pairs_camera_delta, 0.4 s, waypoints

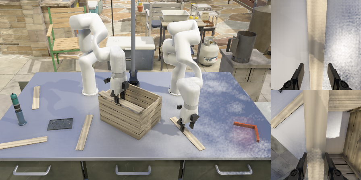R -89 45 1340, 0 85 53, 60 -42 68, 42. L 306 217 1393, -1 85 53, 91 -22 36, 58. Camera 976, 0 -85 -53

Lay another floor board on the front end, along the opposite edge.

R: position x=+0 y=+10 z=+5 rotation rx=+0.0 ry=+0.4 rz=+0.2 grip=-9 | L: position x=+1 y=+18 z=+12 rotation rx=+0.1 ry=+0.0 rz=+0.0
